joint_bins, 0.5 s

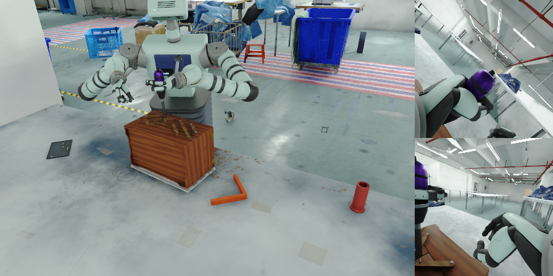R joints 66 42 -29 113 58 -86 109, 610 -65 285, 34 60 -72, 94 -22 26, 5, tips 15 27 91, 15 52 91, 5 37 62. L joints 66 45 -35 109 33 -42 150, 618 16 366, 27 -96 5, -96 -27 4, 0, tips 11 -38 96, 17 -26 97, 5 -37 68. Torso joints 180. Base. Camera 1683 390 750, -86 -13 -49, -13 99 -4

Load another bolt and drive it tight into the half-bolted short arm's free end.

128 128 128 128 128 128 128 14 128 128 128 128 128 128 128 128 128 126 127 128 128 126 129 127 0 128 128 128 129 129 127 128 128 128 128 128 128 128
